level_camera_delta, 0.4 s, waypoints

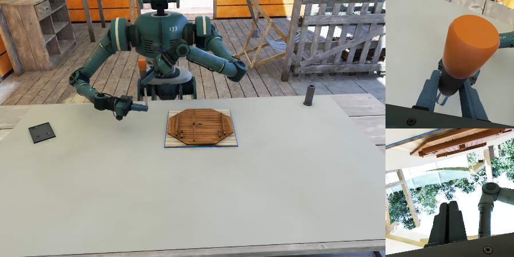R -226 668 1176, 99 10 -13, 13 0 99, 2. L -216 527 1175, -78 60 -17, -22 0 98, 29. Base. Camera 793, -1 55 83, 100 1 0

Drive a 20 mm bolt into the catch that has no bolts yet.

R500493500500500500501 L500499500500500500471 B500500500
